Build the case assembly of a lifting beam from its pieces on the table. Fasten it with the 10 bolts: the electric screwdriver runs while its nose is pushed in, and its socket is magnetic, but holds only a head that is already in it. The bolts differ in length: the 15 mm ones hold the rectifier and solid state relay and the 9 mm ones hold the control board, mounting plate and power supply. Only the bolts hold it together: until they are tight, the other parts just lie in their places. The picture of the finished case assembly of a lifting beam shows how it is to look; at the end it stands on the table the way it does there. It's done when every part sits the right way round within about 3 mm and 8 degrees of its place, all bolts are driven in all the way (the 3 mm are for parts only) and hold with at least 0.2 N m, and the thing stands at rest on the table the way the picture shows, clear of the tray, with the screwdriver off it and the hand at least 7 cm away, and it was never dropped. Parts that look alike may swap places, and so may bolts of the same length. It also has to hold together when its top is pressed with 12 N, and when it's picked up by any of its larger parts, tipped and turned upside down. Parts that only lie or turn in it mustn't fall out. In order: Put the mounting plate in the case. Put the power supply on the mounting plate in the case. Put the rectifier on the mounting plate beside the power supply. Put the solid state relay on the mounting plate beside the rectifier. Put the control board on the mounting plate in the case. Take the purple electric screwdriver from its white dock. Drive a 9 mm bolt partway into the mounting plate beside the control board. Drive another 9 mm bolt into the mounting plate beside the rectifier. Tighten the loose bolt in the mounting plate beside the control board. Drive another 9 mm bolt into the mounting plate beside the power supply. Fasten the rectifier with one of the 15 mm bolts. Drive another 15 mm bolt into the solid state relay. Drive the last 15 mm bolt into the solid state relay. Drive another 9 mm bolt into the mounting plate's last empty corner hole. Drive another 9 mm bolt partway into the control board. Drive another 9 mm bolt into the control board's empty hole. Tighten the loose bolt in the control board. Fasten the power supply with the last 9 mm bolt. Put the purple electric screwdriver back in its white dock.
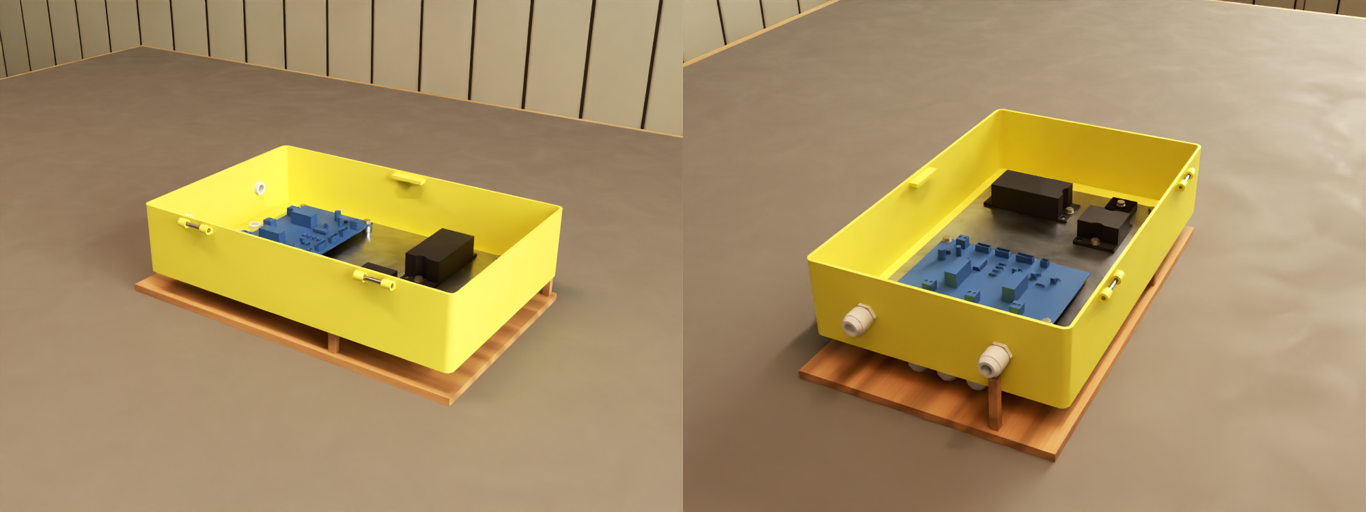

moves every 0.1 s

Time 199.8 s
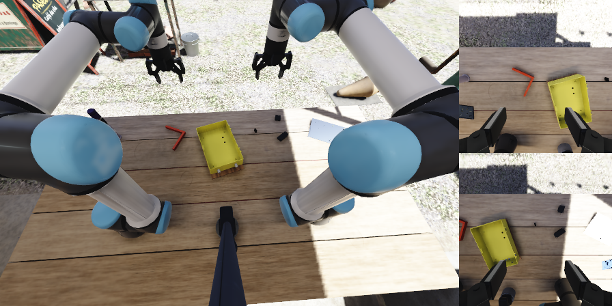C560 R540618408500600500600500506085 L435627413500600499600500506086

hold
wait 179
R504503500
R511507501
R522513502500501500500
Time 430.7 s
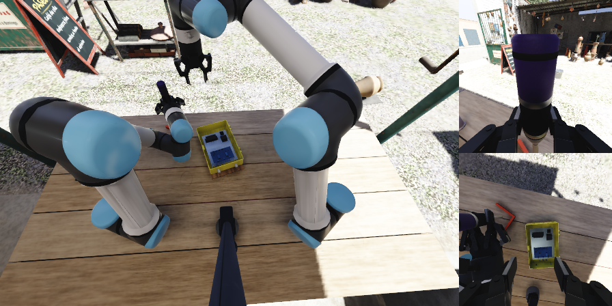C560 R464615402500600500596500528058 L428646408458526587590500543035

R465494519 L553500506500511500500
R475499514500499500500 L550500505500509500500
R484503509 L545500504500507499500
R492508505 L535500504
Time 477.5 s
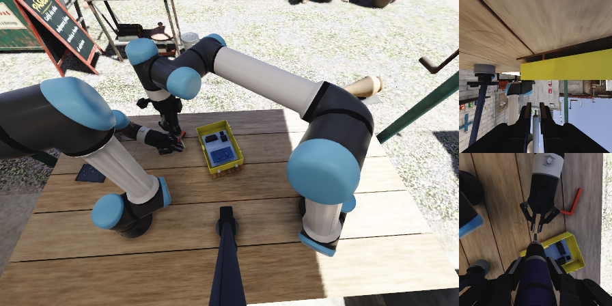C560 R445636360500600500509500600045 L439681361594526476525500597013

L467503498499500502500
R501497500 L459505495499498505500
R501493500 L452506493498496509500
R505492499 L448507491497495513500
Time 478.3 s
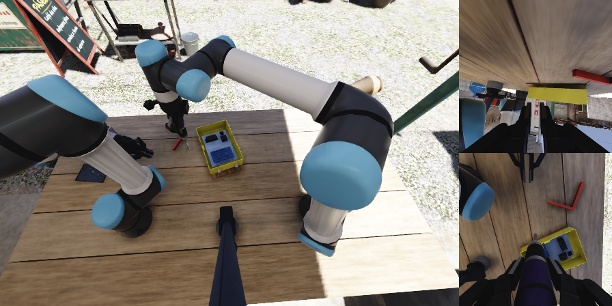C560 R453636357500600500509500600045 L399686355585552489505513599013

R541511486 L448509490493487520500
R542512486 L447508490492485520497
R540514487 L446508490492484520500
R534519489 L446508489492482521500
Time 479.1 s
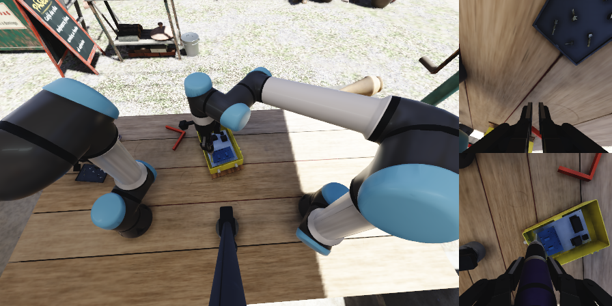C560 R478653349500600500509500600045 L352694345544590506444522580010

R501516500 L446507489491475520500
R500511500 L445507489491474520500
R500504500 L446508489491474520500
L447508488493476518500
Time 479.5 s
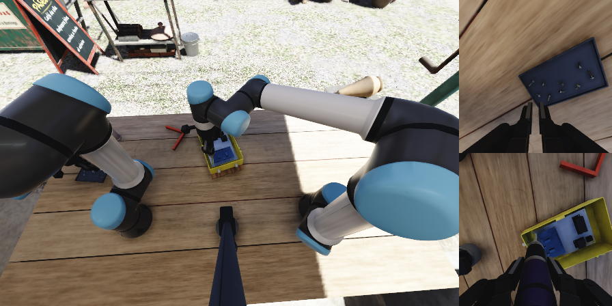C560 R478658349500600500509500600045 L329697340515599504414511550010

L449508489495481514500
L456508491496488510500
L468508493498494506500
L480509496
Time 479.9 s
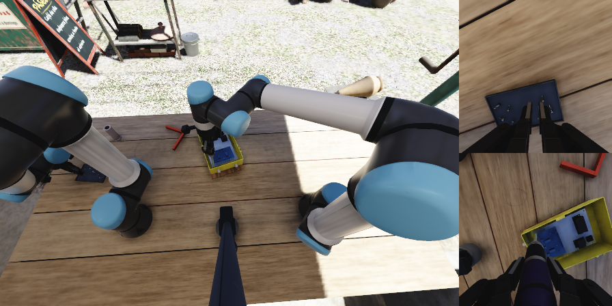C560 R478658349500600500509500600045 L311700336501600500405501531010

L491512498
L497510500
hold
hold
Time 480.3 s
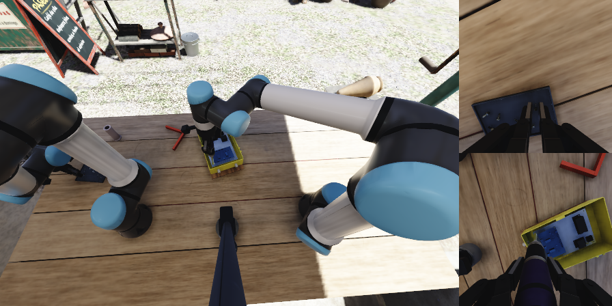C560 R478658349500600500509500600045 L308704336500600500405500531010

L500500500
hold
hold
hold
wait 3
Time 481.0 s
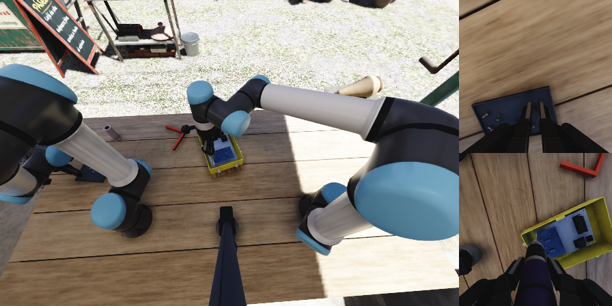C560 R479658349500600500509500600045 L308704336500600500405500531010

hold
hold
hold
hold
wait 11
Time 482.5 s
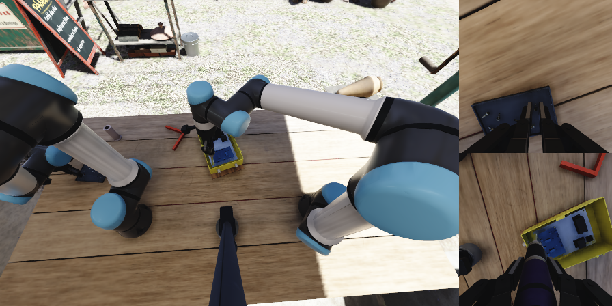C560 R479658349500600500509500600045 L308704336500600500405500531010

hold
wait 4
R499500500
R499502499
R499503499
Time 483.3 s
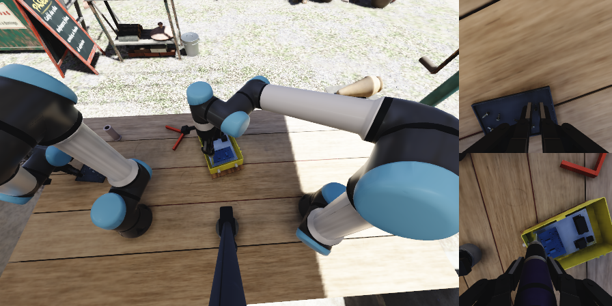C560 R478659349500600500509500600045 L308704336500600500405500531010

R500502499
R500502500
R500501500
R500502500
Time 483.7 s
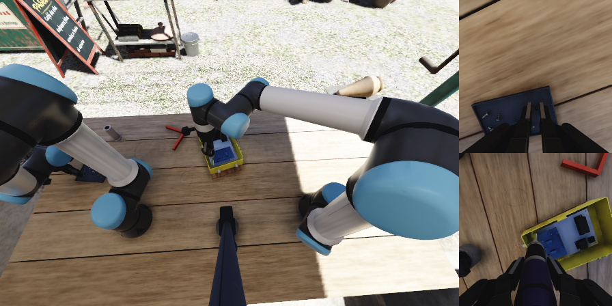C560 R478660349500600500509500600045 L308704336500600500405500531010

R499502500
R499502500
R500502500
R500502500
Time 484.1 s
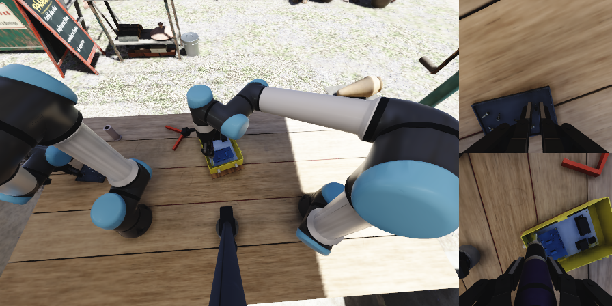C560 R478662349500600500509500600045 L308704336500600500405500531010

R500498500
R500498500
hold
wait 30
R501499500 L500501500
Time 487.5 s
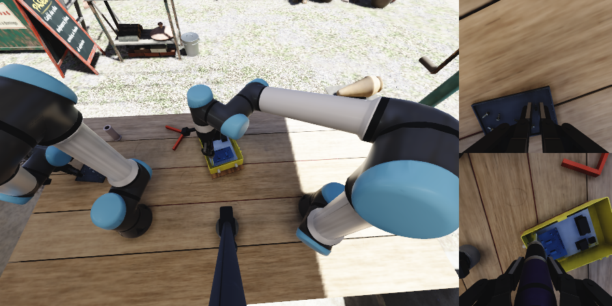C560 R478661349500600500509500600044 L308704336500600500405500531010

R502500500 L499505499500498500500
L499507499
R501500501 L500508500500499500500
R500500501 L500506500
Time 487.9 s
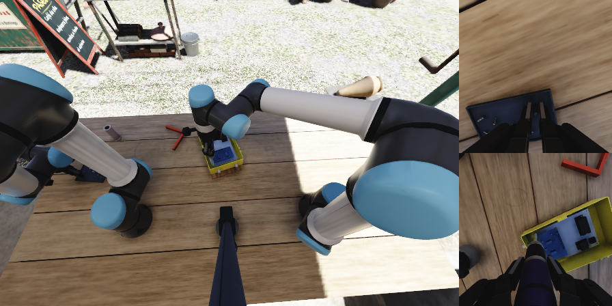C560 R478662349499600500509500600044 L308707335500600500404500529010

R499500501 L500505500
R498500501 L500503500
R498500500 L500502500
R499500499 L500502500
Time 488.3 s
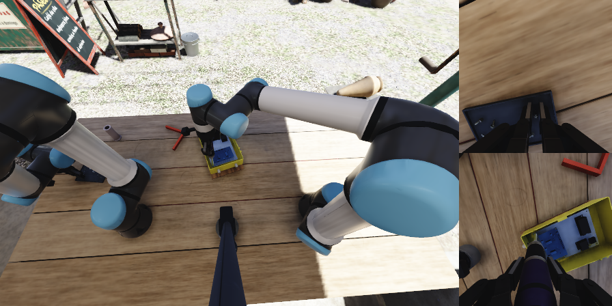C560 R478662349501600500509500600044 L308708335500600500404500529010

R499500498 L500502500
R500500498
R501500498
hold
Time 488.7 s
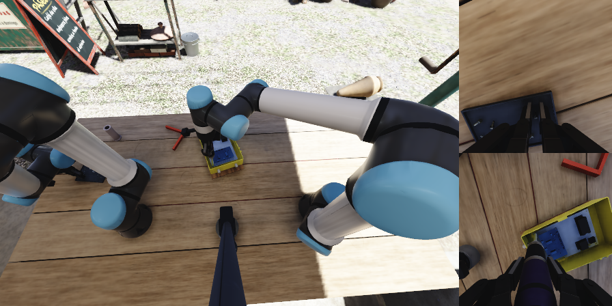C560 R478662348500600501509499600044 L308709335500600500404500529010

R501500501
hold
R500499501
hold
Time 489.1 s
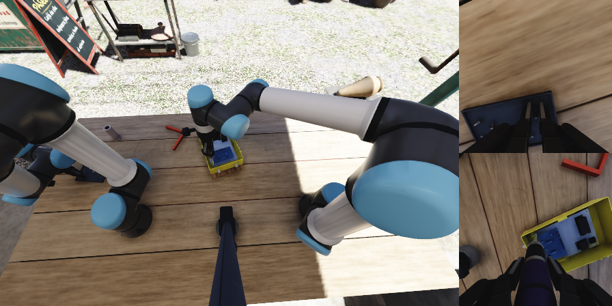C560 R478662349500600500509500600044 L308709335500600500404500529010

hold
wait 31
R500500500 L500500500500500500490
R500502500 L500500500499500500500
R500503500 L500500500498500501500
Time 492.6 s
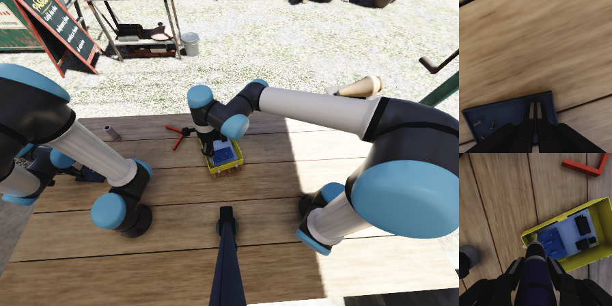C560 R478662349500600500509500600044 L308709335500600499404500529002

R500505500
R500505500
R500505500
hold
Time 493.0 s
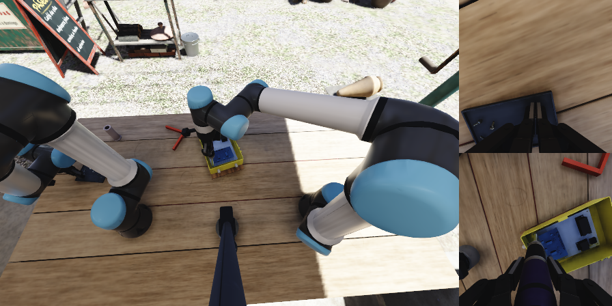C560 R478663349500600500509500600044 L308709335499600498404500529002

L500497501
L500493501
L499492500
L499493499
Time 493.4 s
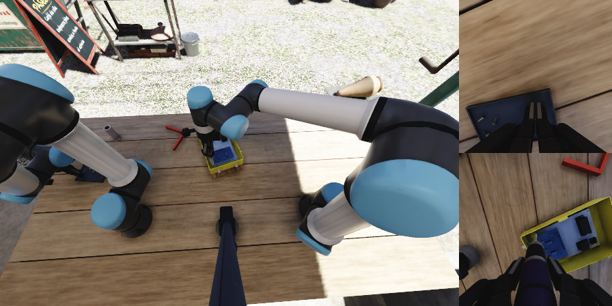C560 R478663349500600500509500600044 L308706335499600498404499529002

hold
hold
R501501500
R501499500
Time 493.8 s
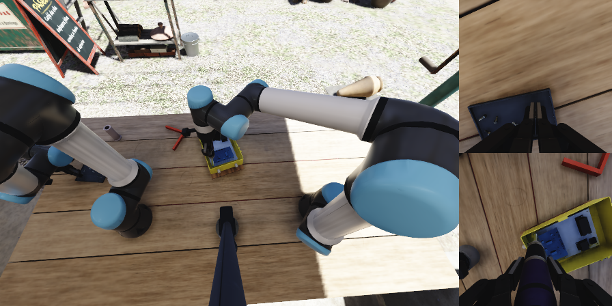C560 R478662349500600500509500600044 L308706335499600498404500529002

R500499500
R500499500
hold
hold
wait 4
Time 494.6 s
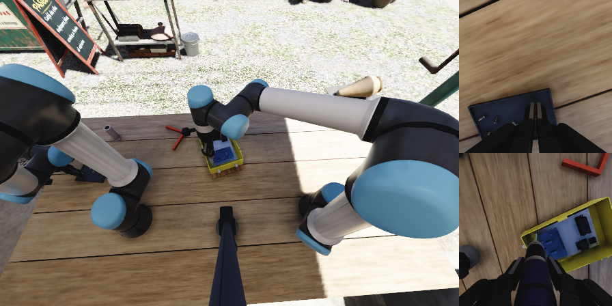C560 R478662349500600500509500600044 L308706335499600498404500529002

hold
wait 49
R500493500 L501496501
R500485500 L503491501
R499477500 L509490503
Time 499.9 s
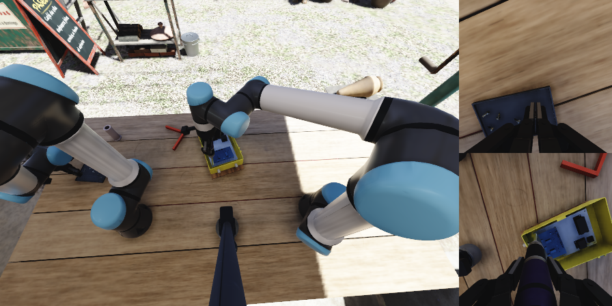C560 R478658349500600500509500600044 L309703336499600499404499529002

R498474501 L517492506500501498500
R494474507 L528493511501505496500
R488473514 L539492515503509493500
R479475522 L545492517504514489500
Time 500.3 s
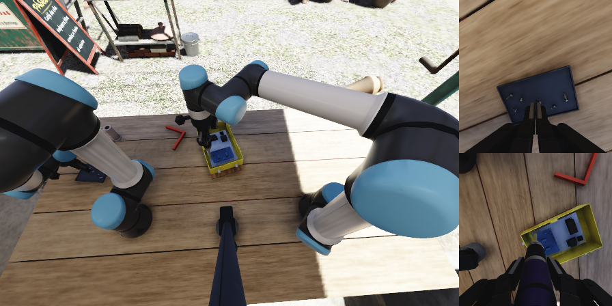C560 R474647353500600500509500600045 L323700341506600501408505539002

R472476528 L547493518506519485500
R469479533 L548493519507521482500
R467481534 L548492519507521481500
R467483535 L548493518506521481500
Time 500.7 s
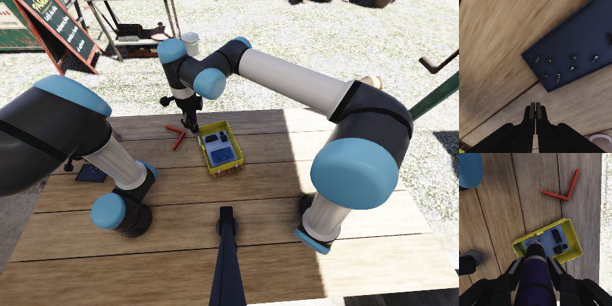C560 R460638367501600500509500600045 L344696349530595504427520566002

R467483536 L549493518507520481500
R468484535 L549493518507519481500
R471487532 L548492518506518481500
R476491525 L549492518506517480500
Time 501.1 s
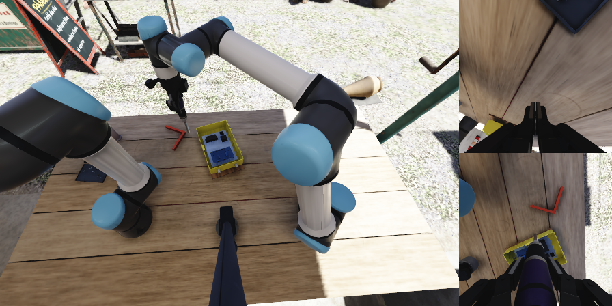C560 R447632382501600500509500600045 L365693357555584500456529585002

R483495517 L548492517506516480500
R490500510 L548493517505515480500
R496506504 L548493518505514481500
L548492519504513481500
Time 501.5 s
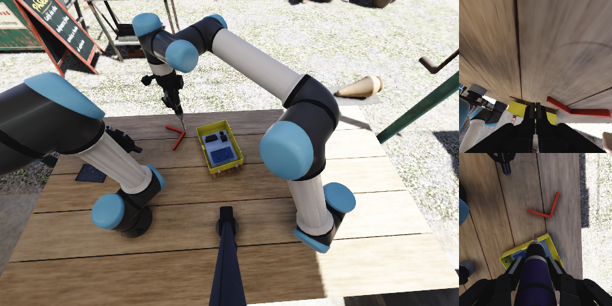C560 R443633385500600500509500600044 L386690365574566491484531594002

R500501499 L548492518504511482500
L548492518503510482500
R500499500 L548492518502509482500
L547492518502508482500
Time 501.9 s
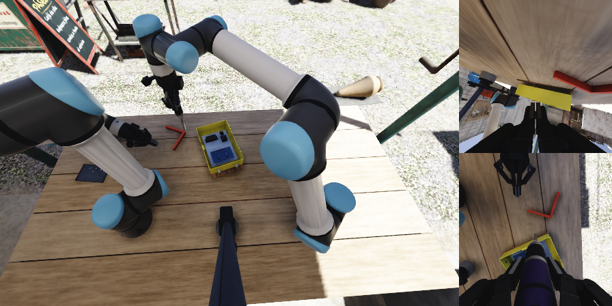C560 R443633385500600500509500600044 L407686372586546480507528596002

L547491518501508483500
L546492518500506485500
L547493517500505486500
L544493517500503489500
